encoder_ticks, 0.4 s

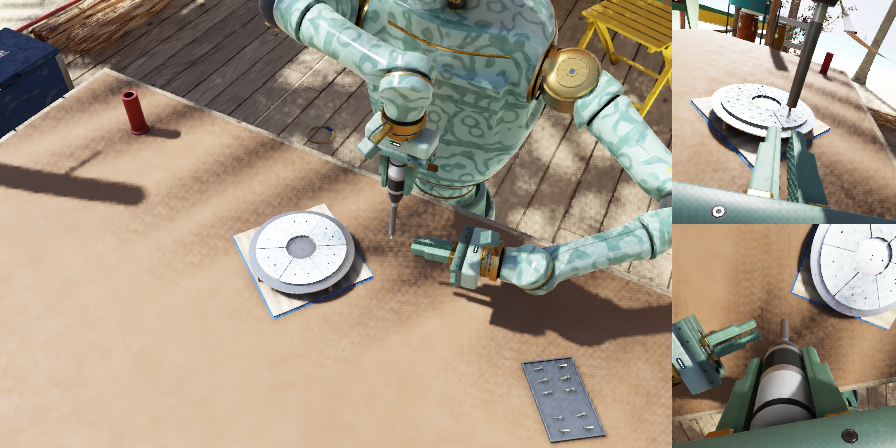R joints 136 1 -101 82 155 -103 108, 473 59 261, 0 1 -100, 1 -100 -1, 33. L joints 66 65 -77 114 -25 36 -112, 468 115 117, 15 -98 -13, -99 -16 3, 8. Torso joints 201. Base. Camera 1157 339 976, -57 -34 -75, -51 86 0
3598,2057,898,2980,3811,876,3277,33,2798,2790,1174,3347,1765,2459,773,8,201,0,0,2048

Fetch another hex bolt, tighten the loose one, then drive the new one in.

3571,2156,882,3020,3775,868,3225,23,2980,2874,1035,3327,1584,2552,1002,9,202,0,0,2048
